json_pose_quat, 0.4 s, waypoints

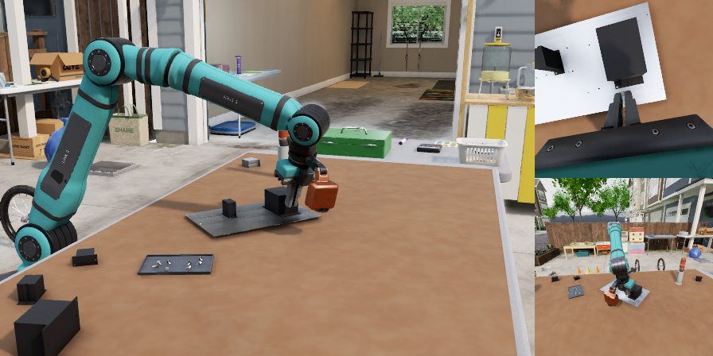R 811 1 55, -24 25 -94, 72 70 0, 6. Camera 1116 -1372 475, -25 94 -25, 97 26 0
{"arm": {"position": [0.811, 0.001, 0.055], "rotation": [0.164, -0.382, -0.907, -0.071], "gripper": 0.006}}

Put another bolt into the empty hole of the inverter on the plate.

{"arm": {"position": [0.816, 0.012, 0.040], "rotation": [0.168, -0.384, -0.905, -0.073], "gripper": 0.000}}
